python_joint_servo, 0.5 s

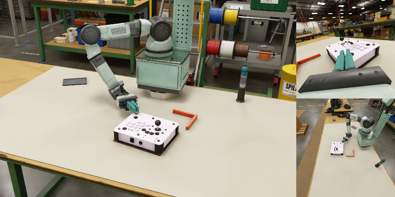R joints 55 86 17 121 86 70 -25, 374 -18 80, 67 74 1, 74 -67 2, 6. Camera 1645 509 829, -84 -31 -45, -34 94 0
arm.servo_j([0.966, 1.495, 0.295, 2.113, 1.502, 1.221, -0.442])
arm.gripper.move(0.006)

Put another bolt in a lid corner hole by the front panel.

arm.servo_j([0.964, 1.506, 0.293, 2.103, 1.499, 1.223, -0.442])
arm.gripper.move(0.021)
